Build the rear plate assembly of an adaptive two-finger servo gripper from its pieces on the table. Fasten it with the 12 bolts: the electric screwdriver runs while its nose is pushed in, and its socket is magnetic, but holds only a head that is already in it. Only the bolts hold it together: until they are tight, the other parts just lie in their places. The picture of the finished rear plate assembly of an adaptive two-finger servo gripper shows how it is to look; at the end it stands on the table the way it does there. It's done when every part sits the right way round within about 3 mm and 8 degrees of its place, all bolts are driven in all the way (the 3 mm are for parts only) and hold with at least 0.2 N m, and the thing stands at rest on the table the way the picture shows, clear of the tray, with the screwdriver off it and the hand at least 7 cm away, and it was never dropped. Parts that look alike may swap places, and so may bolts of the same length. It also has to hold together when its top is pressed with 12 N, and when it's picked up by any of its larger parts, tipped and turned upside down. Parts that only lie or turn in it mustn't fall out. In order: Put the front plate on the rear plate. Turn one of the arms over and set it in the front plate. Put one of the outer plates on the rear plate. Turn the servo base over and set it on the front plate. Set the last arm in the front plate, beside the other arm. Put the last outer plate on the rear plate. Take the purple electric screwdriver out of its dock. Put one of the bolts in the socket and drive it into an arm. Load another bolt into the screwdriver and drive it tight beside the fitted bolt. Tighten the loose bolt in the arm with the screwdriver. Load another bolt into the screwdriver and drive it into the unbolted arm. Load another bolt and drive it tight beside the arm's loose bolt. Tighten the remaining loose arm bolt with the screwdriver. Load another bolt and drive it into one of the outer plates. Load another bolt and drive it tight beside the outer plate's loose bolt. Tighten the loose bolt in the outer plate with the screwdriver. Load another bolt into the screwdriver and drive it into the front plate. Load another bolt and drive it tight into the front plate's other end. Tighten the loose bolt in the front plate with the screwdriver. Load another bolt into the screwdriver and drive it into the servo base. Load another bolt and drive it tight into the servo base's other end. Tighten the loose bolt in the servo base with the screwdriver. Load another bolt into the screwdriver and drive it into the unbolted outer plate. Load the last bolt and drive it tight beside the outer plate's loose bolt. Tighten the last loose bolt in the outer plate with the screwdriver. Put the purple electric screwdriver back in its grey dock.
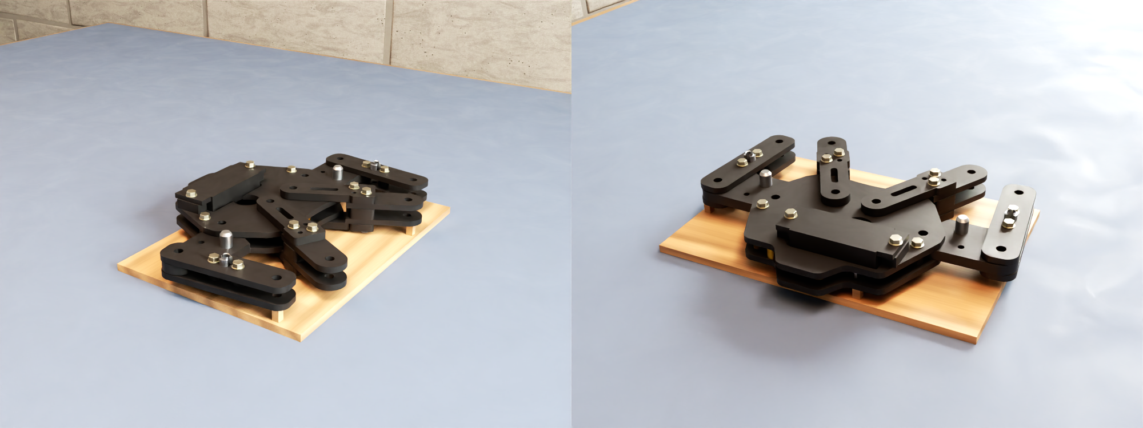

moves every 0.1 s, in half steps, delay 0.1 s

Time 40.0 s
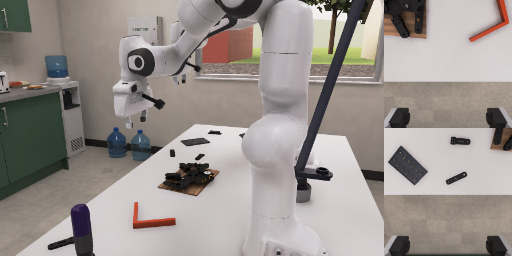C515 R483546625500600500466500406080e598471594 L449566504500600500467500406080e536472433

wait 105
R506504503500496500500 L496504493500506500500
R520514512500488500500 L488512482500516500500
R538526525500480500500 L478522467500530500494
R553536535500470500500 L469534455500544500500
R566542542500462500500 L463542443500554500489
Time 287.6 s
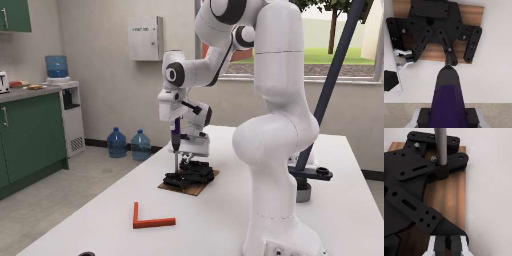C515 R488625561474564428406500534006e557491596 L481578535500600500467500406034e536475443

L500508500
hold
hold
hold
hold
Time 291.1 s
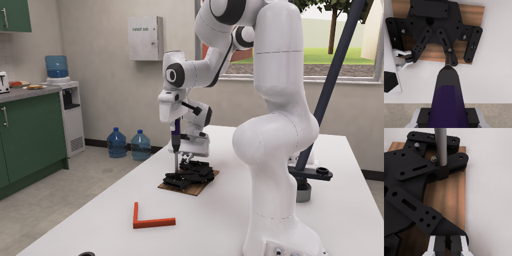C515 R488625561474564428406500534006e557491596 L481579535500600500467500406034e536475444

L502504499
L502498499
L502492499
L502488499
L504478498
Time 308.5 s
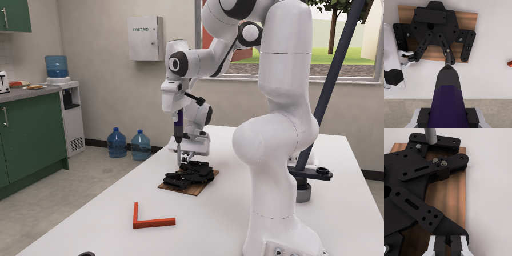C515 R489623562474564428406500534006e558490596 L484568533500600500467500406034e541472438

R508448548511494503500 L499446512
R509466577521488505500 L501450520
R512488598528484506500 L499454528
R512498607531482506500 L499460537
R511502610532480505500 L498468542
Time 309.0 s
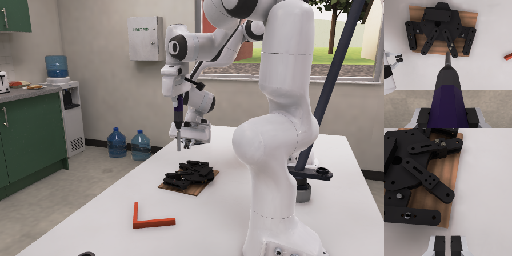C515 R491614580478575437403491524006e569482597 L484554538500600500467500406034e542472437

R513504609532478505500 L500476547
R512504607531478504500 L500484552
R510504608531478504500 L501490554
R508502609532478501503 L499494553
R511504610532478501500 L499496553
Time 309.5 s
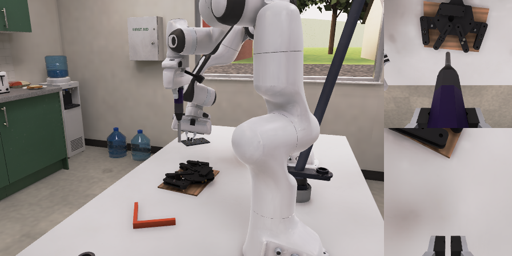C515 R494615609485589457401483500006e572481601 L484550551500600500467500406034e537475445

R511504610531476499500 L500498552
R512502612530476497500 L502500551
R513500613530476497500 L500498547
R512504612529476496500 L500498538
R509508606528476497500 L500496530
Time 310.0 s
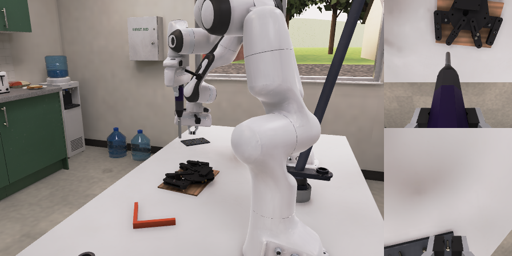C515 R498615639493598481404488474007e571482605 L484550565500600500467500406034e532480455

R509518597527478495505 L501496522
R508524584522480495500 L500496518
R504534559516486496500e464528508 L500498513
R504538537510492497497 L500498509
R501536515 L500498504
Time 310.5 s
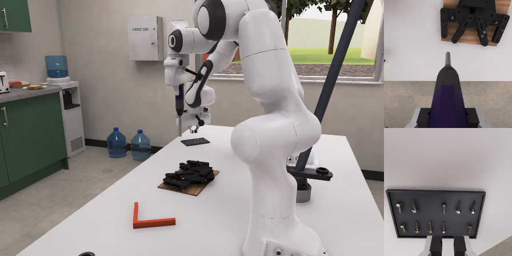C515 R500621661499600498410499456012e564487609 L484549570500600500467500406034e529482459

R500530504
R499522498503500501500 L500498500
R500516500
hold
R500504500
